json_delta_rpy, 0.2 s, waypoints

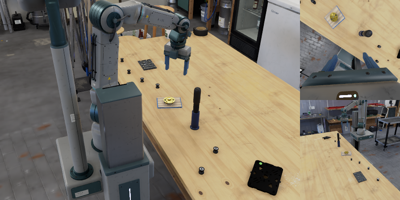R 177 -359 342, 8 -1 -100, -77 -63 -6, 81. Base. Camera -995 210 1006, 79 -30 -54, -36 -93 -1

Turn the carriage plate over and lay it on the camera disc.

{"arm": {"position": {"x": -84.9, "y": -30.4, "z": -39.4}, "rotation": {"roll": 0.5, "pitch": -0.8, "yaw": -14.7}, "grip": 0.64}}
